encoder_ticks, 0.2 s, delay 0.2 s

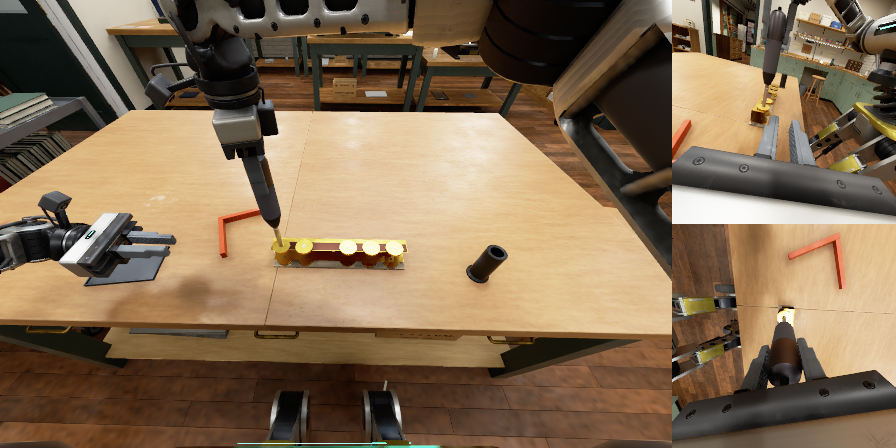R joints 115 -12 -103 65 -60 85 -33, 420 125 246, 1 0 -100, 97 26 1, 37. L joints 66 79 -99 81 -2 83 -123, 365 315 140, 3 -99 -10, -100 -3 0, 16. Torso joints 360. Base. Head 0 48. Camera 118 0 471, 67 0 -74, 0 -100 0
3355,1916,871,2782,1363,3016,1672,37,2795,2951,921,2975,2024,2993,650,16,360,0,0,2048,2047,2594

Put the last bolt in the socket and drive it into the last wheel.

3350,1916,869,2784,1361,3011,1673,27,2795,2951,921,2974,2024,2994,650,16,359,0,0,2048,2048,2594
